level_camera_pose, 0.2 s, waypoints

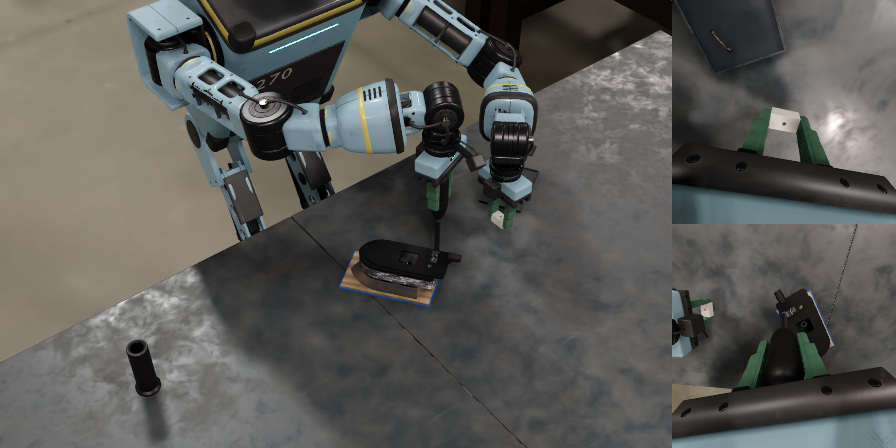R 148 1183 1309, 1 100 -1, -56 0 -83, 35. L 295 1360 1439, 0 100 -1, 57 0 -82, 34. Base. Camera 2164, -3 69 72, 100 4 0
R537796577501600499444500417035 L574840610500600499557500418034 B500500500

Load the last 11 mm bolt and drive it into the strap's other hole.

R537797577501600499444500417000 L574839610500600499557500418028
